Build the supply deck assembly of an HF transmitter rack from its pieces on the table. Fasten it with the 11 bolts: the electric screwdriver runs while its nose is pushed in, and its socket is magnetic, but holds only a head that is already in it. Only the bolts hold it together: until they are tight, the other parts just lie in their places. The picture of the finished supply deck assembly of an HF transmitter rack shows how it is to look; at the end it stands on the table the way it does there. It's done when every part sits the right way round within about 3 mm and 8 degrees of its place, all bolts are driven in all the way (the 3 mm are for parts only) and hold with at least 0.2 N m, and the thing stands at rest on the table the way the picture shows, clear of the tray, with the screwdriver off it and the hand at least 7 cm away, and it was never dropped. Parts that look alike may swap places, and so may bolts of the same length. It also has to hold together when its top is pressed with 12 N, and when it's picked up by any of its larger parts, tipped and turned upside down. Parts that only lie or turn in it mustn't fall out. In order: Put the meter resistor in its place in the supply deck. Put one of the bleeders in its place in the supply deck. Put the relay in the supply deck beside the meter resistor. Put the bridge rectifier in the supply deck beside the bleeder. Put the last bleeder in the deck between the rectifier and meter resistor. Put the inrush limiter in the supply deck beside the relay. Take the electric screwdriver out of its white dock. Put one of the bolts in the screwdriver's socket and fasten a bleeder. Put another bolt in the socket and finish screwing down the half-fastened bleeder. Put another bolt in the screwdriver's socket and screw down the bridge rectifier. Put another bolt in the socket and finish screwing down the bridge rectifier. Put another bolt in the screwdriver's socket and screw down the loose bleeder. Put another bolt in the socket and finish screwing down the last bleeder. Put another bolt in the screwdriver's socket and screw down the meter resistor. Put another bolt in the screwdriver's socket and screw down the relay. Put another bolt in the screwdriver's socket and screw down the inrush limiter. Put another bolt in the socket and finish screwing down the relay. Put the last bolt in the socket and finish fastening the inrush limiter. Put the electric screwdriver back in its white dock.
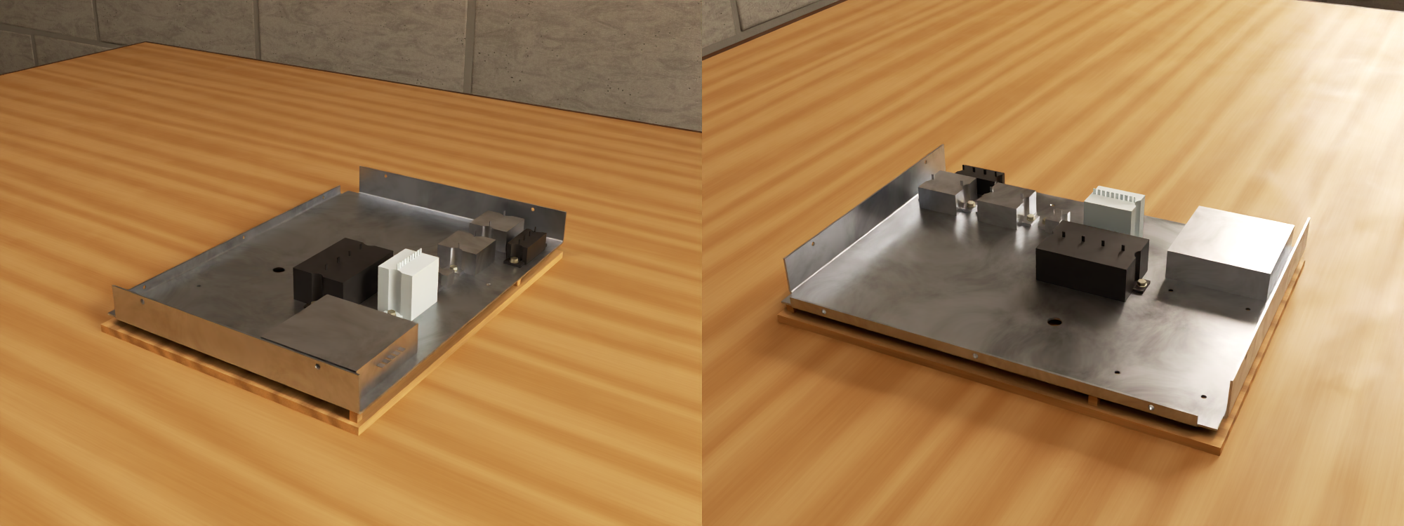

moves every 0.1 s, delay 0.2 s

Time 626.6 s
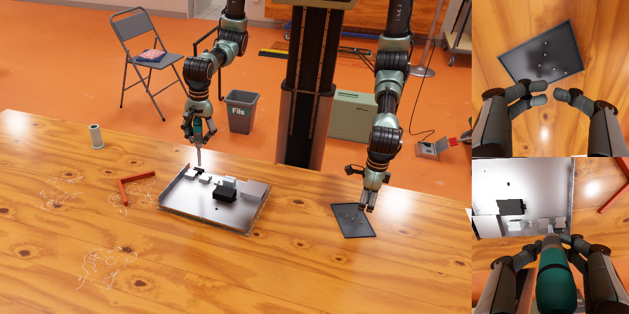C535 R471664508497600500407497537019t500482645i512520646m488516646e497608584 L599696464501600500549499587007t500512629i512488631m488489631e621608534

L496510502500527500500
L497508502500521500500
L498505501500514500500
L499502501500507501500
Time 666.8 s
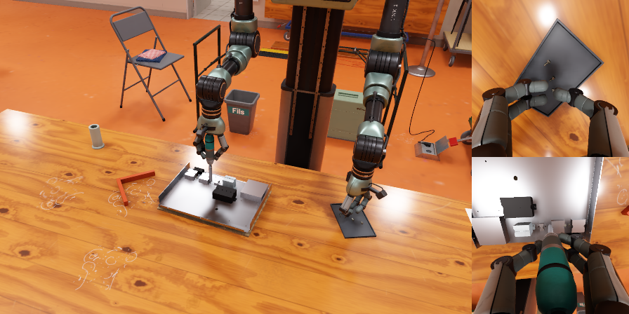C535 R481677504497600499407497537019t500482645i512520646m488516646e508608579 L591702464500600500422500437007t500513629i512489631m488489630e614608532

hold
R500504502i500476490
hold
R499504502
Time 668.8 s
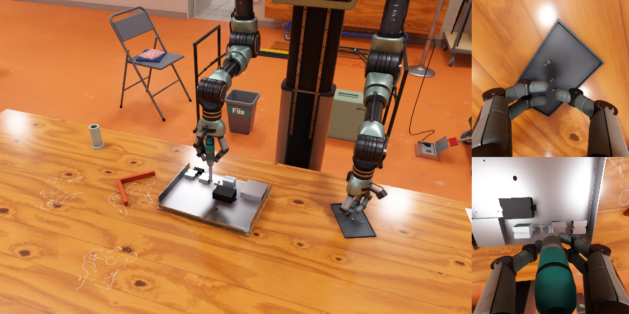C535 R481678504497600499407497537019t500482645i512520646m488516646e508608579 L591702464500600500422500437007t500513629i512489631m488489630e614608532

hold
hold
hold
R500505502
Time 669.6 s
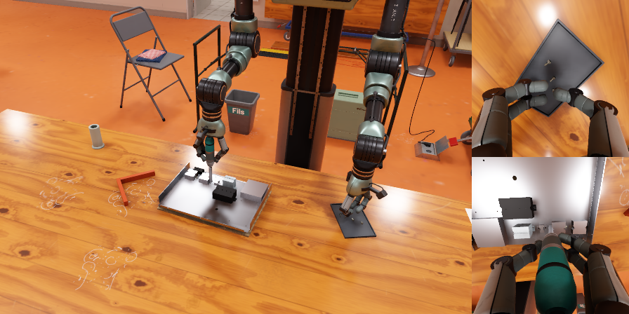C535 R481679504497600499407497537019t500482645i512520646m488516646e508608579 L591702464500600500422500437007t500513629i512489631m488489630e614608532

hold
R500505503
hold
hold
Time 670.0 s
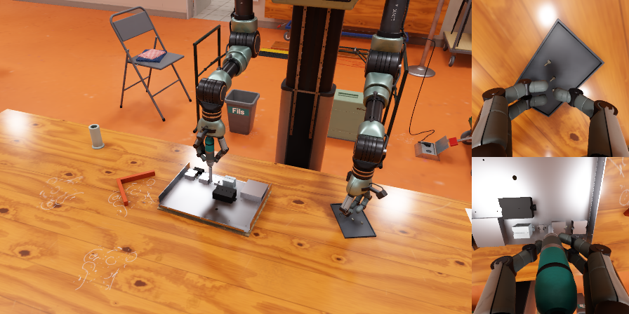C535 R481679504497600499407497537019t500482645i512520646m488516646e508608579 L591702464500600500422500437007t500513629i512489631m488489630e614608532

R500505502
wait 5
R500504502
R500501502
R500498502
R501496502
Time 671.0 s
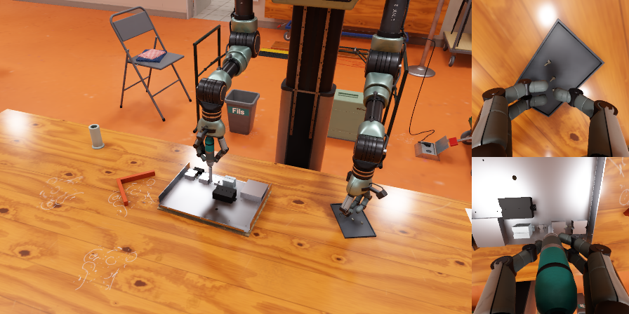C535 R481678504497600499407497537019t500482645i512520646m488516646e508608579 L591702464500600500422500437007t500513629i512489631m488489630e614608532

R501495502
R500494502
R500493501
hold
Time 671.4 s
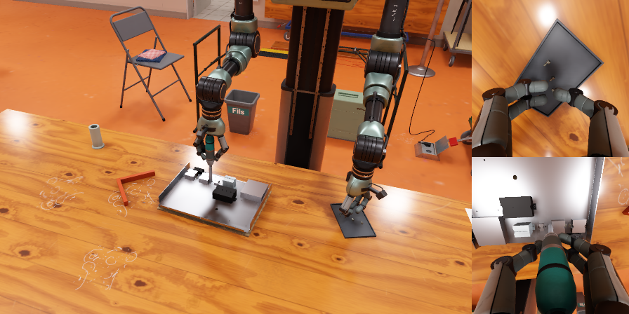C535 R481677504497600500407498537019t500482645i512520646m488516646e508609579 L591702464500600500422500437007t500513629i512489631m488489630e614609532

hold
hold
hold
hold
hold
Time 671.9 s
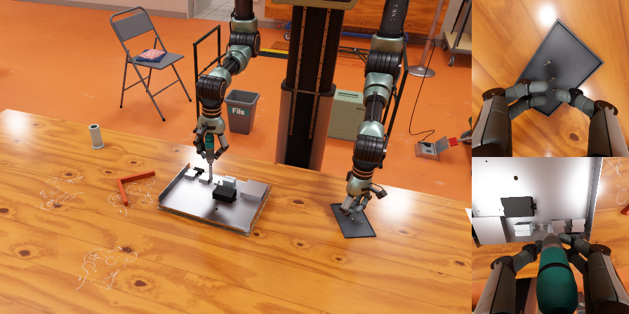C535 R481676504497600500407498537019t500482645i512520646m488516646e508608579 L591702464500600500422500437007t500513629i512489631m488489630e614608532

hold
hold
hold
hold
hold
hold
hold
hold
hold
hold
hold
hold
hold
hold
hold
hold
hold
hold
hold
hold
hold
hold
hold
Ri500475489
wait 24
R500495501 L501501501
R500486501 L501507500500498499500
R500477501 L501511500500497499500
R501473501 L500511500500497500500
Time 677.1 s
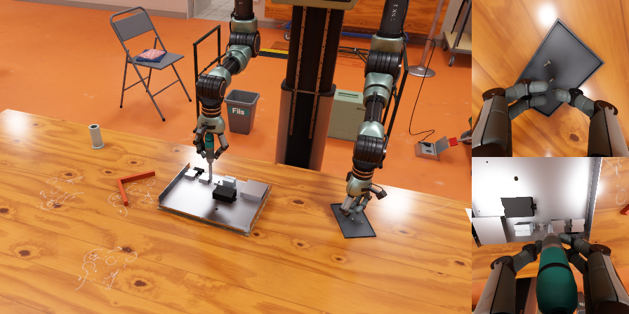C535 R481674504497600499407498537019t500482645i512520646m488516646e508608579 L591703464501600500423501436007t500513629i512489631m488489630e614608531

R501475501 L500509501
R501481501 L500507501
R501489501 L500504501
hold
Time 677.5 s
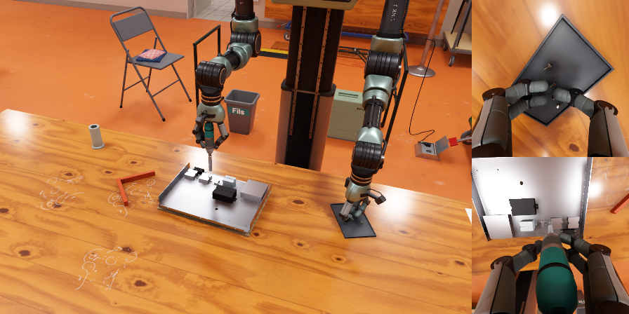C535 R481664504497600499407497537019t500482645i512520646m488516646e509608580 L591708464501600500425501434007t500513629i512489631m488489630e613608529

hold
hold
hold
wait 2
L500500501
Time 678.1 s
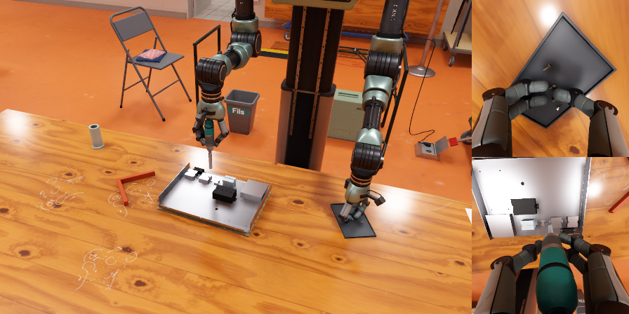C535 R481663504497600500407498537019t500482645i512520646m488516646e509608579 L591708464501600500425501434007t500512629i512489630m488489630e613608528

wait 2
Lt500497500i500503500m500503500
Lt500495500i500505500m500505500
hold
Lt500496500i500505500m500505500
Lt500501500i500501500m500500501
Lt500499499i500502499m500501499
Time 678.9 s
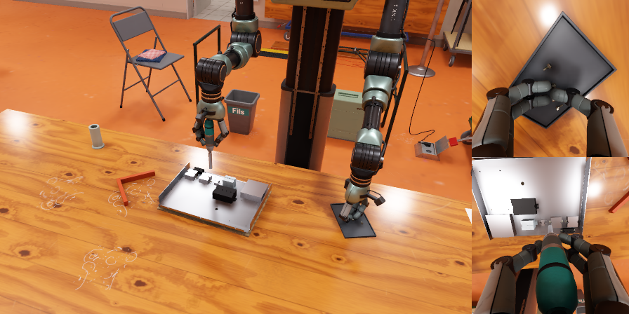C535 R481663504497600500407498537019t500482645i512520646m488516646e509608579 L591708464501600500425501434000t500507629i512494630m488494630e613608528

Lt500497498i500503498m500503498
Lt500495497
L501500500t500496498m500503499
Lt500499500i500501500m500501500
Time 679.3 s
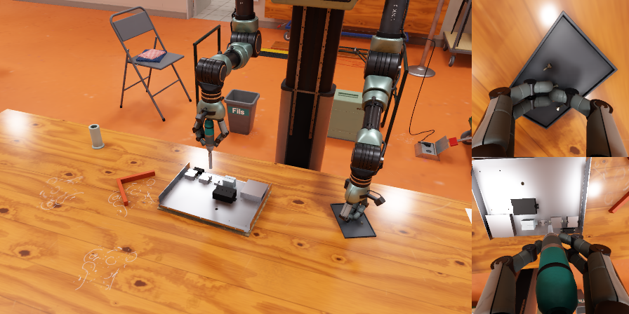C535 R481663504497600500407497537019t500482645i512520646m488516646e509608579 L591708464501600500425501434000t500506628i512496629m488496629e612608528

hold
hold
hold
hold
